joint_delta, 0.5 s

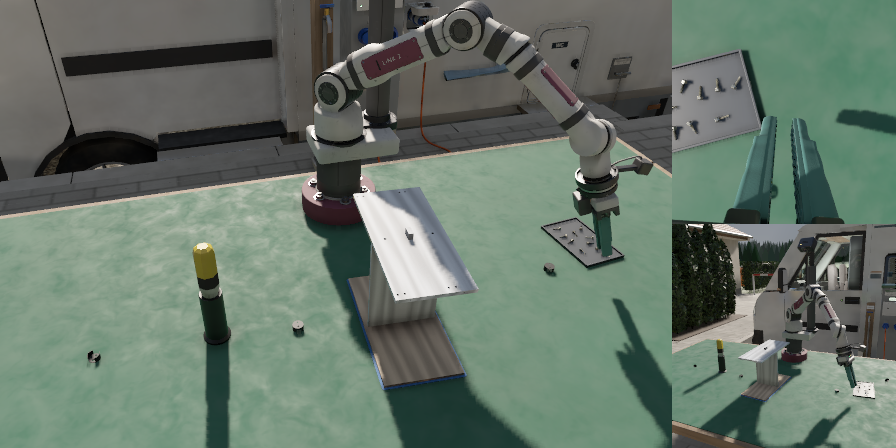R joints -44 52 76 6 42 125, 380 419 74, 9 32 -94, 97 -25 1, 12. Camera 1079 -308 745, -78 22 -58, 27 96 0

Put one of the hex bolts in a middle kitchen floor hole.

R386442536234534584500
